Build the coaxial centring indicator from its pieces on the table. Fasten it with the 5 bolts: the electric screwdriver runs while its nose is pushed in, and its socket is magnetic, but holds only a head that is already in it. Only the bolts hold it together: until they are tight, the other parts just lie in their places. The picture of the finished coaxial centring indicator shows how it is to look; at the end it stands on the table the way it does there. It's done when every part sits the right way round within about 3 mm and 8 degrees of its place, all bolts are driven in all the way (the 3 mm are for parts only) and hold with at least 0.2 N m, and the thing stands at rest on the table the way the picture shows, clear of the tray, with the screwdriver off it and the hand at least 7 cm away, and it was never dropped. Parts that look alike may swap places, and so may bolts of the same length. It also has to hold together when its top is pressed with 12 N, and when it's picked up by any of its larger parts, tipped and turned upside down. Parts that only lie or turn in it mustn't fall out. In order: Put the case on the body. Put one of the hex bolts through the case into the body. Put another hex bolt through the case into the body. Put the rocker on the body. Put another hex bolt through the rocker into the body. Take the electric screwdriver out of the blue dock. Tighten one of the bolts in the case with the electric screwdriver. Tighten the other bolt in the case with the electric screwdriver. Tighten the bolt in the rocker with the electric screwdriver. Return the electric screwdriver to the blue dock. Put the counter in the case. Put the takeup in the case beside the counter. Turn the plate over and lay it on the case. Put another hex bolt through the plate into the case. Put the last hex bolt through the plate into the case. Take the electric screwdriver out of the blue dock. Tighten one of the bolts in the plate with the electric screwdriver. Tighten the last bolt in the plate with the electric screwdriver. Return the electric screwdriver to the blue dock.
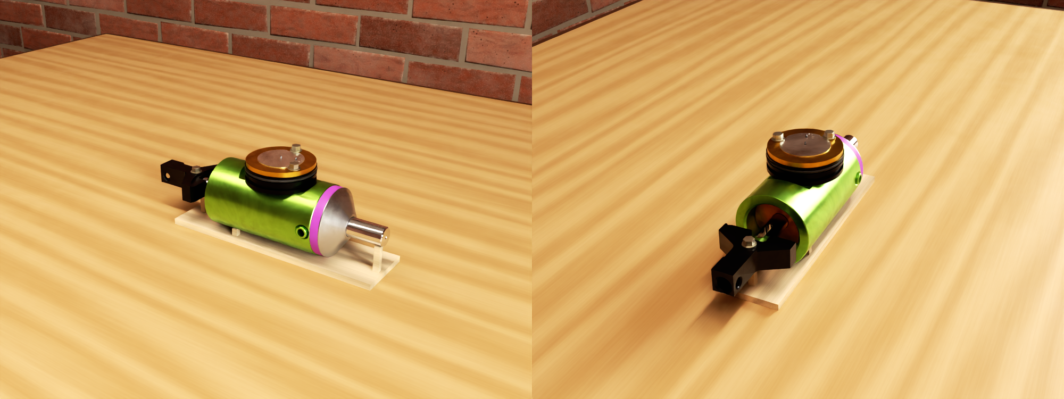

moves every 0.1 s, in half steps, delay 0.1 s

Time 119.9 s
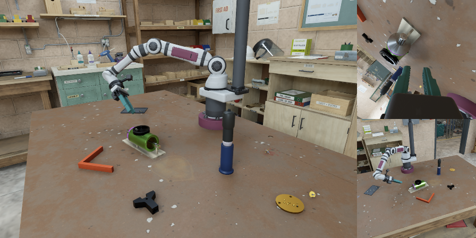C521 R445578489549562439532553579021

R479516608512466550500
R479514608514464547500
R479512605514464544500
R479512605516464541500
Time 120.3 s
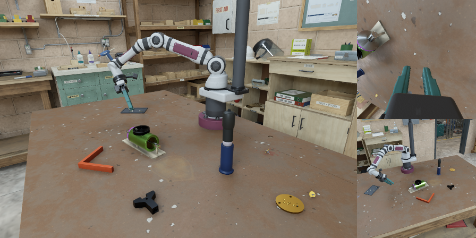C521 R440581512535581453491552585021

R480514606517464536500
R481514605520464533500
R481514605519464530500
R481514605522466527500
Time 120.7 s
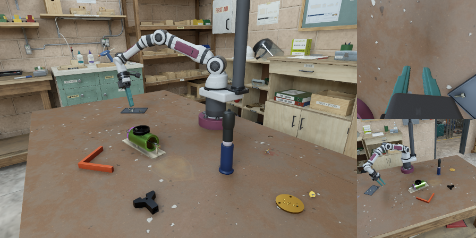C521 R435584535521593470456536582021

R483514606522466524500
R483512606523466523500
R485510600522468520500
R488508587519472515500
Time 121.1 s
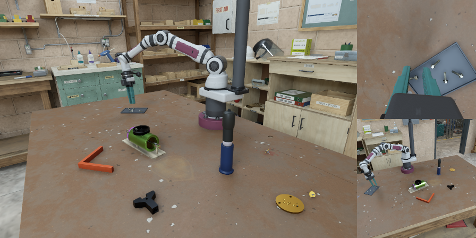C521 R431587557508599487432515571021

R491504567517480511500
R497502546512486507500
R497502526508492503500
R499502512
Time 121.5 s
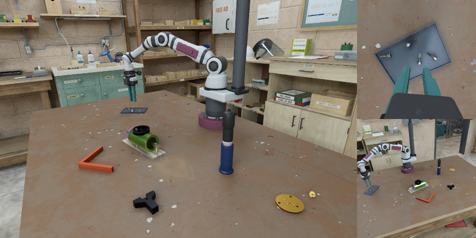C521 R429588572501600499420502560021

hold
hold
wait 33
R500502500
R501508498
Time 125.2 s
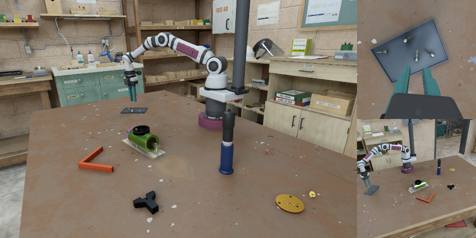C521 R429588573501600500419501559021

R501516498500498500500
R498528499
R498536499502498501500
R498540499502498501500
